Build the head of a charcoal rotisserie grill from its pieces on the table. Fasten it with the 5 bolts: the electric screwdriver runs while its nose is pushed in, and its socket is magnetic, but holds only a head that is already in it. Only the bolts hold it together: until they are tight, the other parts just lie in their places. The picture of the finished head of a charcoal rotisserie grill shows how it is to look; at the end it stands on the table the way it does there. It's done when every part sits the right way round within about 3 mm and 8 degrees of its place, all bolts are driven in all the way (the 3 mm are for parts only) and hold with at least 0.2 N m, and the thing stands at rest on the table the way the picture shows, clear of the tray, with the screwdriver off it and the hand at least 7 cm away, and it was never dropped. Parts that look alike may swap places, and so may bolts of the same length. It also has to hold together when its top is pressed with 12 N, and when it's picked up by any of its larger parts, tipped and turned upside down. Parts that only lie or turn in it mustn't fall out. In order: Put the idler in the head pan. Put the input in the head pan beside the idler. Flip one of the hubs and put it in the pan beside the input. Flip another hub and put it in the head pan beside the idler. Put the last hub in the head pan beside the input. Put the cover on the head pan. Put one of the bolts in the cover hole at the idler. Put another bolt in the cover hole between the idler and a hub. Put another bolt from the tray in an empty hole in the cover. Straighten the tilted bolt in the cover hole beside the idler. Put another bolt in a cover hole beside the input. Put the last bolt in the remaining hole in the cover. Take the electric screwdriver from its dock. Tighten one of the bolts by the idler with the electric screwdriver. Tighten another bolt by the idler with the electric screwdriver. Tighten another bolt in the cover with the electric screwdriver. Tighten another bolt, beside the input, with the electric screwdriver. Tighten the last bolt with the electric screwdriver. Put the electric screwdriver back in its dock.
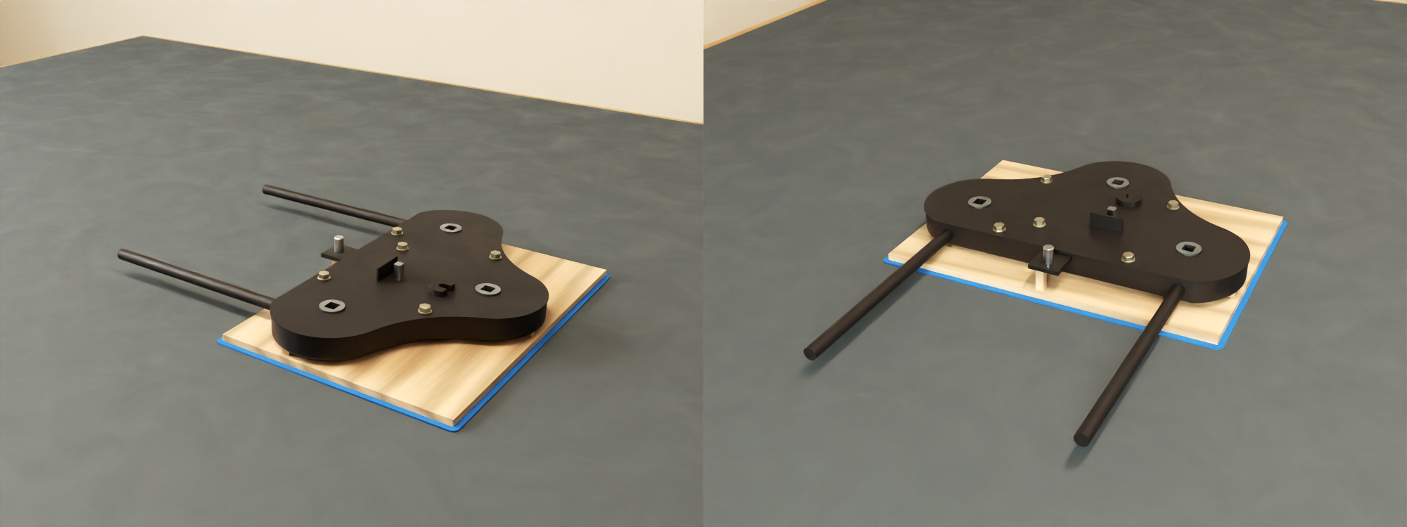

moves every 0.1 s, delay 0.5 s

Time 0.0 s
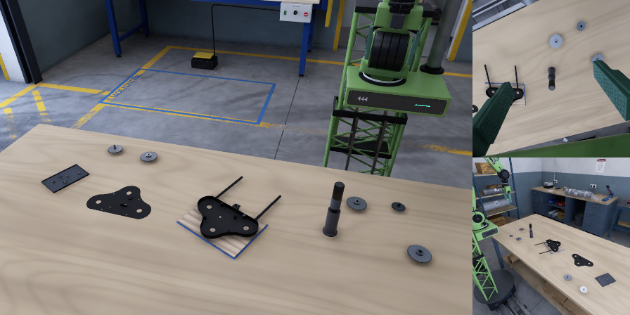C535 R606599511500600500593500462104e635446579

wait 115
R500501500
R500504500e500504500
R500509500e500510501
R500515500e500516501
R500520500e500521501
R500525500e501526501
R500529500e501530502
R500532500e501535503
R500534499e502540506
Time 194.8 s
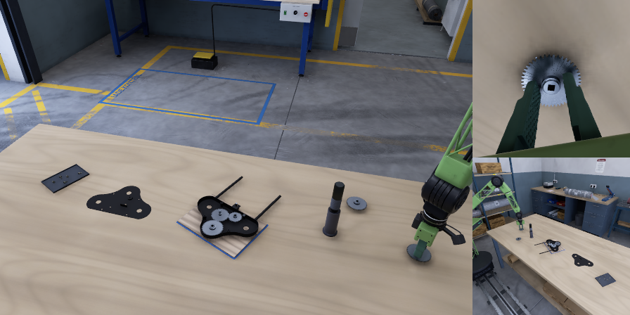C535 R638728444500600500436500423029e675559471

hold
hold
hold
hold
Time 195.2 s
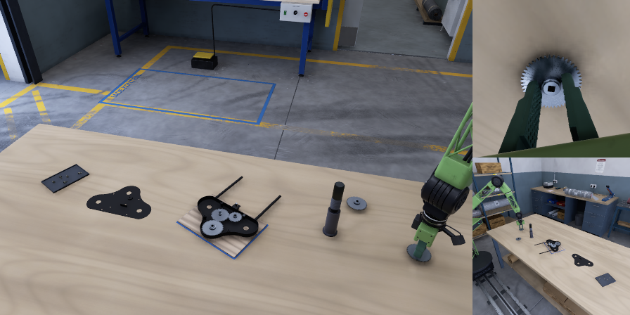C535 R638728444500600500436500423022e675559471

R500501500
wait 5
R500500500
R500498500
R500493500
R500488500
R500482500
R500478500
R500476500
R500477500
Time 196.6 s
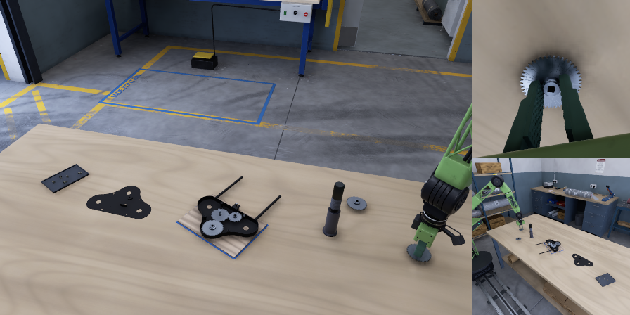C535 R638728444500600500436500423021e676558471

R500483500
R500490500
R500495500
hold
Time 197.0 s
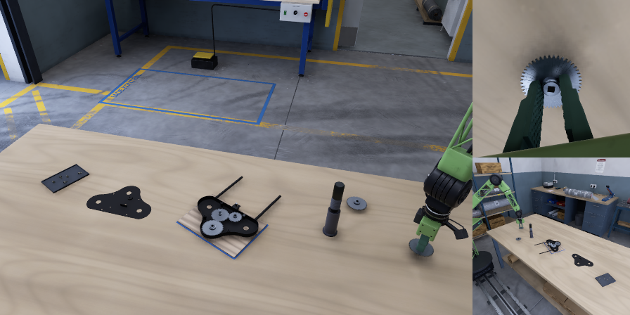C535 R638720444500600500436499423021e680552474

hold
hold
hold
hold
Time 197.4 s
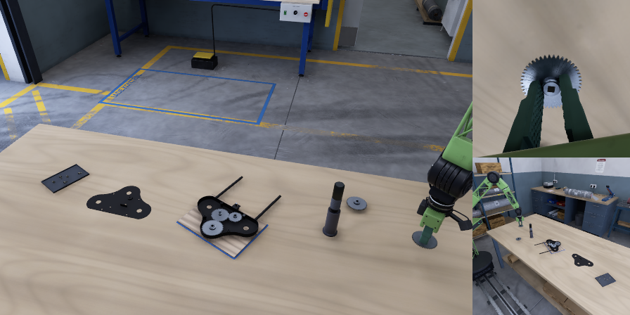C535 R638714444500600500436500423021e682548476

hold
hold
hold
hold
hold
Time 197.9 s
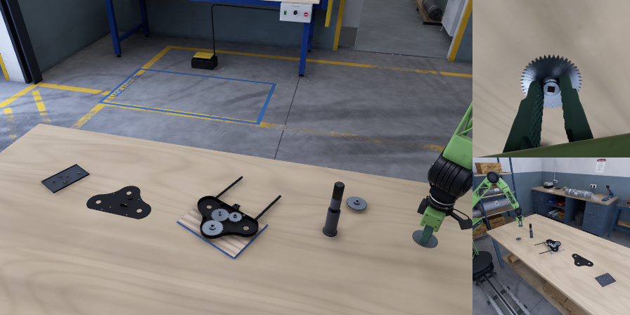C535 R638713444500600500436500423021e682548476

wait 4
R500497499
R500493499
R500486500
R500478500
R501470500
R501463500
R500459500
R501458500
R501458501
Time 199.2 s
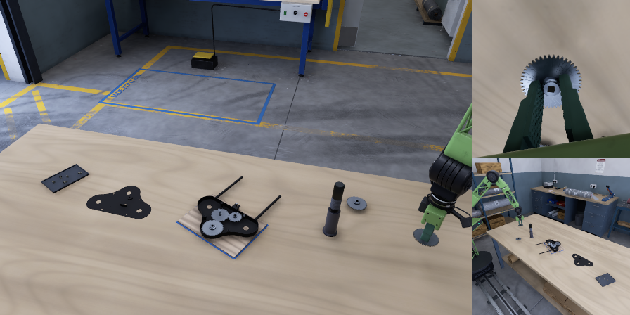C535 R638710443500600500436500423021e684546477

R500459501
R499465500
R499473500
R499481500
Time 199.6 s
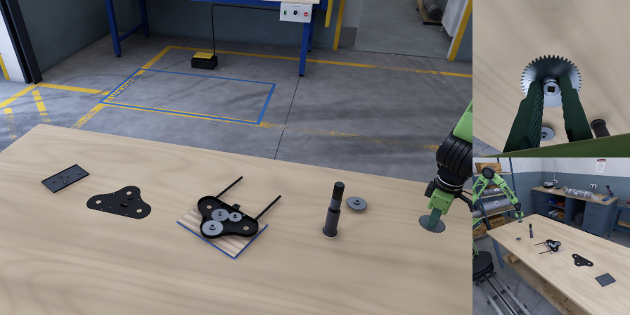C535 R638694443500600499436499423021e692536483

R499487500
R500494499
hold
R500500500
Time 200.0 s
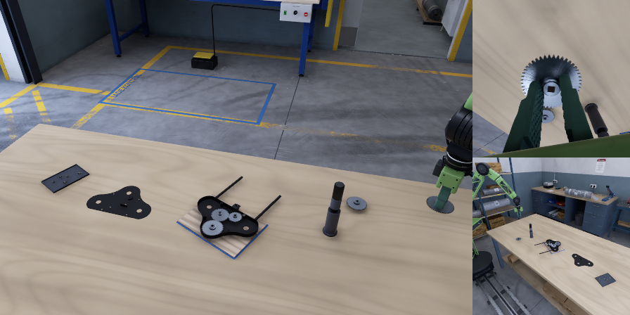C535 R639676444500600499436499423021e701526490

hold
hold
hold
B503498500
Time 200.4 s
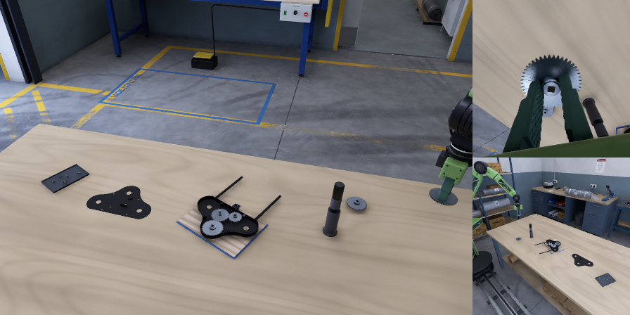C535 R638671443500600500436500423021e703525491

B510492500
B518484500
B527477500
B535471500
B541466500
B546462500
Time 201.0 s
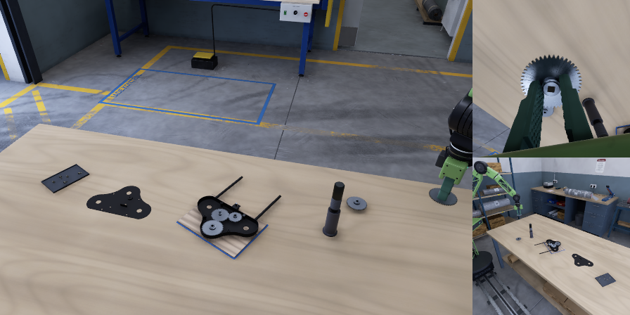C535 R636671444500600500436499423021e701525492

B548459500
B549458500
B548460499
B545463499
